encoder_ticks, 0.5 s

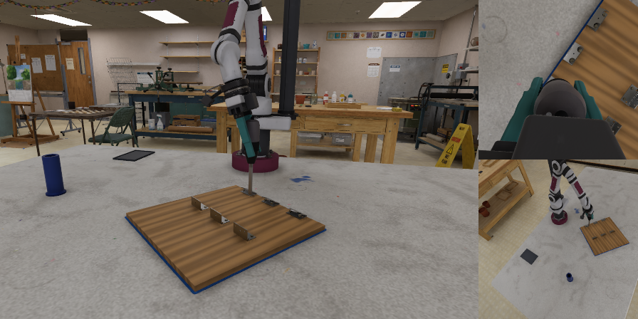R joints 7 16 128 19 46 -123, 312 42 132, 6 32 -95, 99 -17 0, 38. Camera 1015 151 295, -95 -20 -26, -21 98 2
2125,2228,3504,2260,2566,643,38

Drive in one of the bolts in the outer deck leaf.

2123,2231,3509,2270,2555,644,28
